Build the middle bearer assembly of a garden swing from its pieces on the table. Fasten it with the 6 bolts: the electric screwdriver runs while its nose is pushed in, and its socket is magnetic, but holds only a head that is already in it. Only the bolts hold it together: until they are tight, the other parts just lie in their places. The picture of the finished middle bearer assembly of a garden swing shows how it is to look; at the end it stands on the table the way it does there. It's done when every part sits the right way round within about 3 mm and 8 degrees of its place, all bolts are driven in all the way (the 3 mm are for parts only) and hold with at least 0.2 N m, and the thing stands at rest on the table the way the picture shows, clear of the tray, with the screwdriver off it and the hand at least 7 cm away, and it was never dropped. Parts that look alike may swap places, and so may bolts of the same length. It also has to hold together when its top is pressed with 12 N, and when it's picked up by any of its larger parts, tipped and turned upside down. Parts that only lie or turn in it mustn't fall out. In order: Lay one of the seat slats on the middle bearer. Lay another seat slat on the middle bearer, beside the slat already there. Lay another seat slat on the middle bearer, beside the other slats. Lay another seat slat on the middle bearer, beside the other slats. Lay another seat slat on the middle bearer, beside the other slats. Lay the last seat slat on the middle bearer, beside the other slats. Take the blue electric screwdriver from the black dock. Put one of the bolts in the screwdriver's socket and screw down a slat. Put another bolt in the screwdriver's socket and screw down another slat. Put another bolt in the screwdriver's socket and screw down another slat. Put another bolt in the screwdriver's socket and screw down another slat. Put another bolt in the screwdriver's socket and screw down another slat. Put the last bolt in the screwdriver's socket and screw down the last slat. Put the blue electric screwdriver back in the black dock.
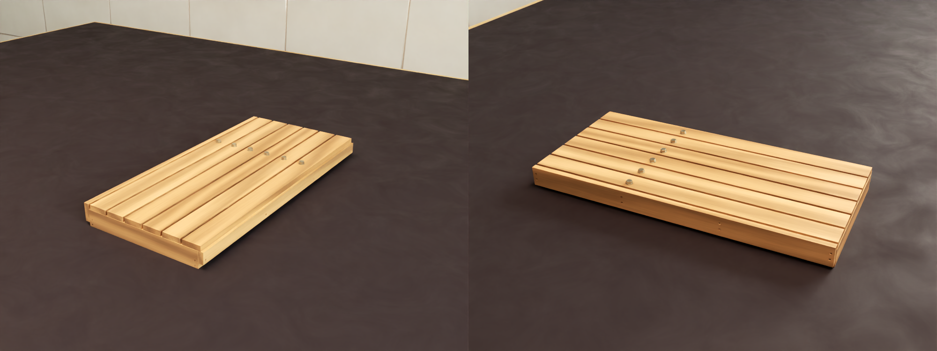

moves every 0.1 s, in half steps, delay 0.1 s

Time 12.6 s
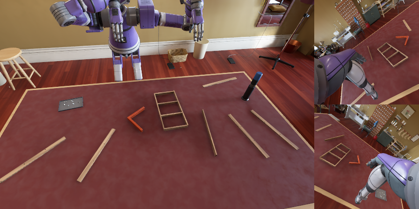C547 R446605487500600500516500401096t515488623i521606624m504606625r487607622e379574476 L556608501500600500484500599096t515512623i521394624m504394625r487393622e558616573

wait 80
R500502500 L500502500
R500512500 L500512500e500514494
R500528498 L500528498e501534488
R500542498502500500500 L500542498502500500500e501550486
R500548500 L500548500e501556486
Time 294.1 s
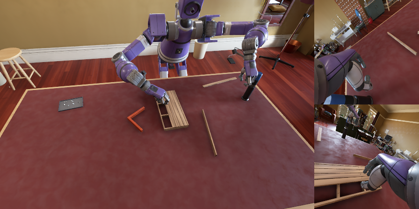C547 R508672418525597504588478458027t515526625i524568626m507568626r490540566e440647486 L630654440500600500485500599015t517474606i517432607m506457574r490460566e669606527

R482488501507536510500e473470518
R482488503507534510500
R482488503505534510500
R480488501505536510500
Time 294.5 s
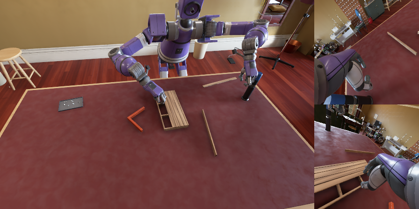C547 R504670418519598503575488435027t515526625i524568626m507568626r490540566e435641490 L630654440500600500485500599015t517474606i517432607m506457574r490460566e669606527

R482488501505534510500
R482488501503534512500
R482490501503536510500
R480490501503536510500
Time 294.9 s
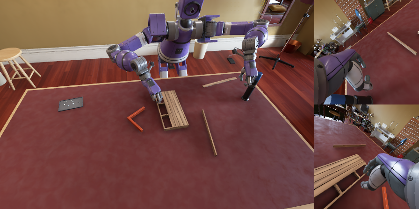C547 R500667418511599501556495417027t515526625i524568626m507568626r490540566e432637492 L630654440500600500485500599015t517474606i517432607m506457574r490460566e669606527

R480488501503536510500
R482488503501536510500
R482490503501536510500
R482490503501532508500
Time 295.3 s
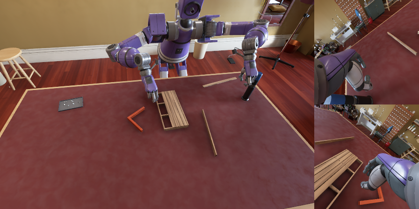C547 R495665419504600501531499405027t515526625i524568626m507568626r490540566e432635492 L630654440500600500485500599015t517474606i517432607m506457574r490460566e669606527

R486490503501526508500
R492494501500516506500
hold
hold
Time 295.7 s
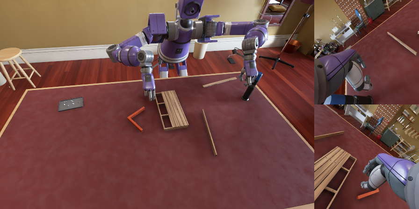C547 R492663419500600500514500401027t515526625i524568626m507568626r490540566e433635490 L630654440500600500485500599015t517474606i517432607m506457574r490460566e669606527

R500500500500500500500
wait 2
B494500500
B482501501
B468501501
B456501501
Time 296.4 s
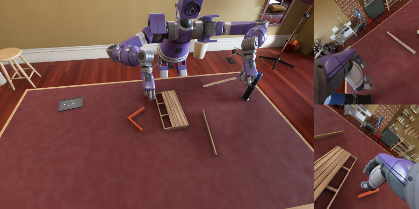C547 R492663421500600501514501401027t515526625i524568626m507568626r490540566e432635493 L630654442500600501485499599015t517474606i517432607m506457574r490460566e669606531

B448502502
B442502502
B441502502
B445502502
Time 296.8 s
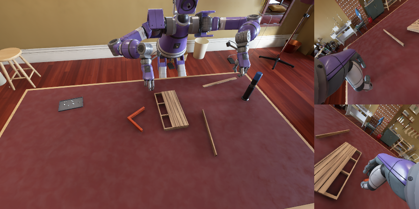C547 R490663444500600501515501401027t515526625i524568626m507568626r490540566e430635514 L628654466500600500485500599015t517474606i517432607m506457574r490460566e667606553

B452501502
R500502498 B463501501
B475501501
B490500500
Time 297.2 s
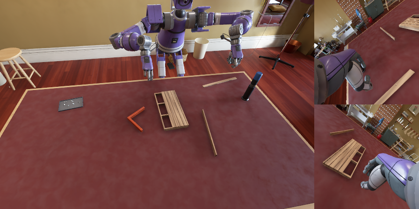C547 R488663466500600500516500401027t515526625i524568626m507568626r490540566e428635535 L626654488500600500484500599015t517474606i517432607m506457574r490460566e664606575

hold
hold
hold
hold
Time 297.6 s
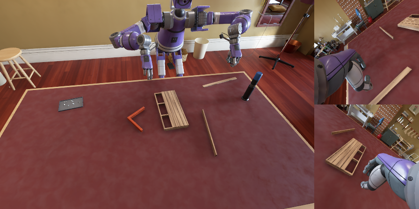C547 R488663467500600501515501401027t515526625i524568626m507568626r490540566e427635538 L625654490500600500484500599015t517474606i517432607m506457574r490460566e664606578

hold
hold
hold
hold
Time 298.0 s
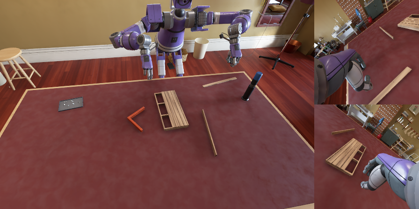C547 R488663468500600500516500401027t515526625i524568626m507568626r490540566e427635538 L626654490500600500484500599015t517474606i517432607m506457574r490460566e664606578

hold
hold
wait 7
L498508502500498500500t500502500i500498500
L496522504500496500500
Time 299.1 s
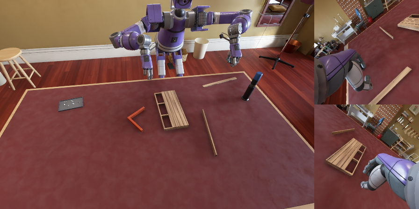C547 R488663468500600500516500401027t515526625i524568626m507568626r490540566e427635538 L626654490500600500484500599015t517474606i517432607m506457574r490460566e664606578

L495542508500494500500
L493562511500490500500
L491580515500486500500
L487592517500486500500
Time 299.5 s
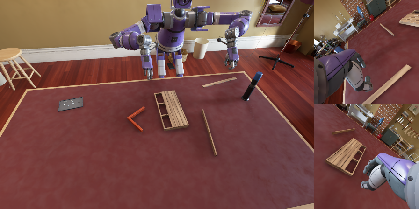C547 R488663468500600500516500401027t515526625i524568626m507568626r490540566e427635538 L624663492500600500479500598018t517476606i517430607m506457574r490460566e664608577

L485594517500486500500e496518478
L485586515500486500500
L489574511500488500500
L496558506
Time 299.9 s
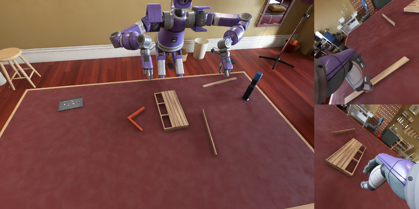C547 R488663468500600500516500401027t515526625i524568626m507568626r490540566e427635538 L621683495500600501469499595018t517476606i517430607m506457574r490460566e663613573

L500546502500498500500
L500538500
L500530500
L500526500
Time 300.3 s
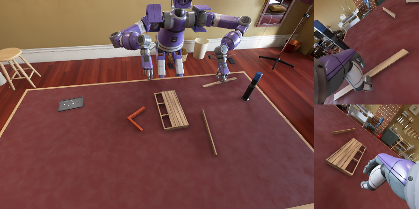C547 R488663468500600500516500401027t515526625i524568626m507568626r490540566e427635538 L621694496500600501466499594018t517476606i517430607m506457574r490460566e662617569

L500520500
hold
hold
hold
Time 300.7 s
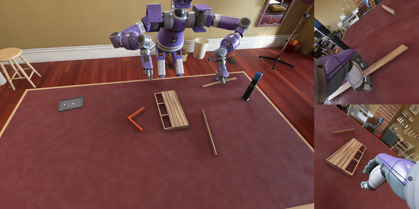C547 R488663468500600500516500401027t515526625i524568626m507568626r490540566e427635538 L621698496500600501466499594018t517476606i517430607m506457574r490460566e662619568

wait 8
L500502500
L500504500
L500504500
L500506500
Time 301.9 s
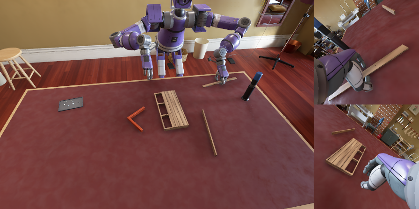C547 R488663468500600500516500401027t515526625i524568626m507568626r490540566e427635538 L621698496500600501466499594018t517476606i517430607m506457574r490460566e662619568

L500506500
L500506500t500499500
Lt500494500i500506501
Lt500491500i500508501
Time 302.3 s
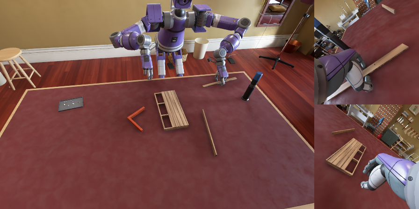C547 R488663468500600500516500401027t515526625i524568626m507568626r490540566e427635538 L621699496500600501466499594018t517476606i517430607m506457574r490460566e662619568

Lt500497499i500502499m500500499r500500499
Lt501495497i501505497m500500497r500500497
Lt501492496i501508496m500500497
L500502500t501492497i501508497m500500497r500500497
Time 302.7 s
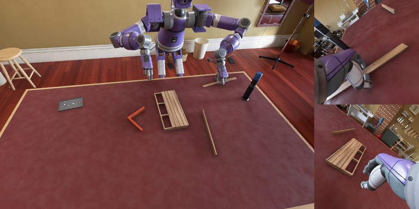C547 R488663468500600500516500401027t515526625i524568626m507568626r490540566e427635538 L621699496500600501466499594008t517469605i518435606m506457573r490460565e662619568

Lt501491497i501508497m500500497r500500497
L500504500i502509497m500500497r500500497
Lt501491496m500500497r500500497
Lm500500497r500499497
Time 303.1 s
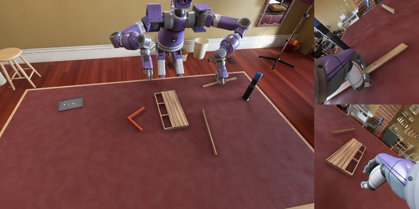C547 R488663468500600500516500401027t515526625i524568626m507568626r490540566e427635538 L621699496500600501466499594006t518468605i518436607m506457569r490460561e662619568

Lm500500497r500499497
Li501509496m500500497
Lr500499498
Lm500499498
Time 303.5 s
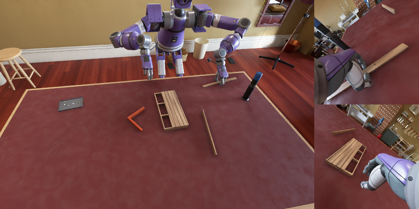C547 R488663468500600500516500401027t515526625i524568626m507568626r490540566e427635538 L621699496500600500466500594006t518468605i518437607m506457565r490459557e662619568

L500504500r500499499
Lm500499499r500498499
hold
hold
Le501600546
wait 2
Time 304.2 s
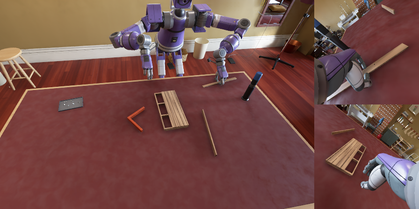C547 R488663468500600500515500401027t515526625i524568626m507568626r490540566e427635538 L620700495500600500467500594007t517468605i518436607m506455563r490456555e662623569

L510496503
L504484502
L498466500500498500500t501490496
L496450496500494500500
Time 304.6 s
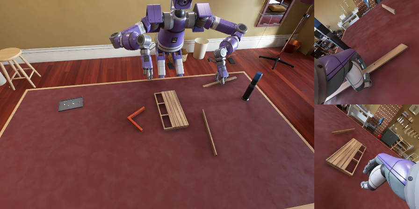C547 R488663468500600500516500401027t515526625i524568626m507568626r490540566e427636537 L621698496500600501466499594007t518468606i518437607m506455563r490456555e662631574

L495444488500486498500t501489496i502510496
L492456479502476496500
L488470471502468496500
L486478471500464496500t501489495i501510495
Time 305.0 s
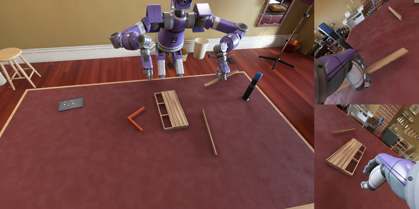C547 R488663468500600500516500401027t515526625i524568626m507568626r490540566e427636537 L620687494501600501456500590007t518468606i519437607m506455563r490456555e661630570

L488480471500464494500
L488484471500464494500e467506436
L486484471500462494500
L486482471500464494500
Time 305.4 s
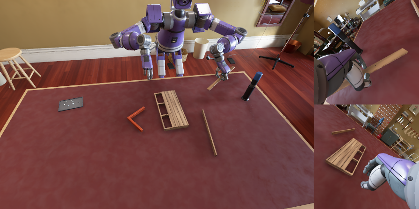C547 R488663468500600500516500401027t515526625i524568626m507568626r490540566e427636538 L617683487504600501433502574007t518468607i518437608m506455563r490456555e655632556

L486482471498466494500
L486480471498464494500
L486482471498464494500t501489494e458484443
L486482471498464494500e458468445
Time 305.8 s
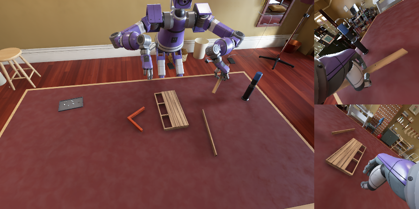C547 R488663468500600500516500401027t515526625i524568626m507568626r490540566e427635538 L614679481507600502415505553007t518468607i518437607m506455563r490456555e646633544

L486480471498464494500e456460449
L488482471498464494500e454452451
L490482469498464494500e450446452
L490482469496464494500e451450458
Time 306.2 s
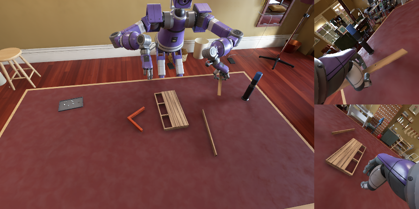C547 R488663468500600500515500401027t515526625i524568626m507568626r490540566e427635538 L611675475511599502404510527007t518468607i518437608m506455563r490456555e636625532

L490480471496464494500e447454462
L486480471496464494500e441460464
L486480473496468494500e442468470
L488486479496474496500e450478478
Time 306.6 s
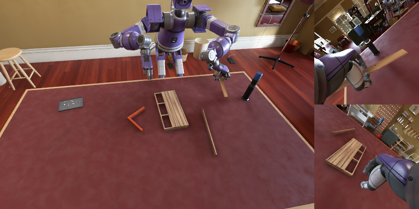C547 R488663468500600500515500401027t515526625i524568626m507568626r490540566e427636537 L609671468515599503401515499006t518468607i518437608m506455563r490456555e624615523

L493490482496480498500
L495496492498490498500
hold
L500500500
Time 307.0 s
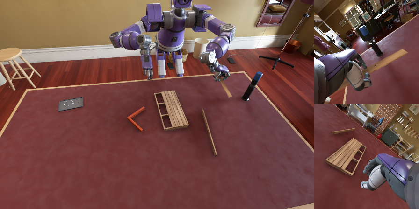C547 R488663468500600500515501401027t515526625i524568626m507568626r490540566e427635538 L607668464516599503403517483006t518468607i518437607m506455563r490456555e616612520

hold
hold
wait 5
B501497500
B502494500
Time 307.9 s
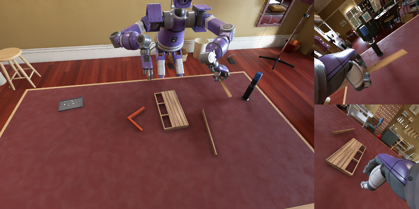C547 R488663468500600500516500401027t515526625i524568626m507568626r490540566e427635538 L607668464516599503403517483006t518468607i518437607m506455563r490456555e616612520

B503491500
B504487500
B505484500
B506481500
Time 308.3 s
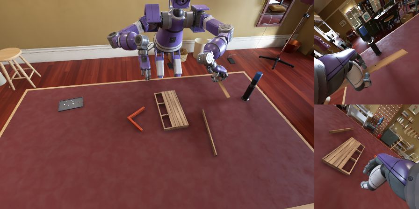C547 R483663466500600500516500401027t515526625i524568626m507568626r490540566e424635536 L603668462516599503403517483006t518468607i518437608m506455563r490456555e612612518

B506479500
B507476500
B508473500
B509471500
